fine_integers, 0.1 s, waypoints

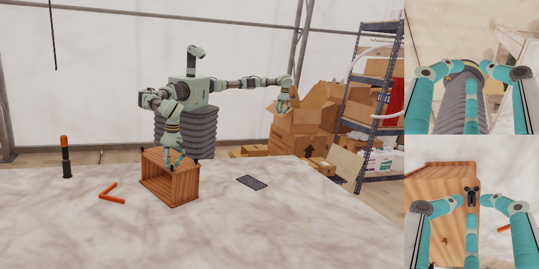R 375 -709 206, -1 1 -100, -79 -62 0, 27, tips 0 -22 146, 19 11 146, -18 11 146. L 557 485 254, 0 0 -100, 98 -19 0, 27, tips 0 21 146, 18 -11 146, -18 -11 146. Base. Camera 996 -1610 705, -45 84 -31, 87 49 6
37456,-70946,20560,-28241,13717,135,2716,0,-2177,14621,1874,1095,14631,-1833,1079,14623,55678,48477,25351,24261,19946,45,2653,0,2141,14644,1835,-1078,14647,-1814,-1080,14617,0,0,0

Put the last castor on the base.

37517,-70968,19374,-28229,13737,109,2666,0,-2187,14621,1868,1077,14631,-1763,1065,14631,55665,48511,25340,24190,20097,9,2659,0,2161,14651,1722,-998,14585,-1783,-1081,14622,1,7,4
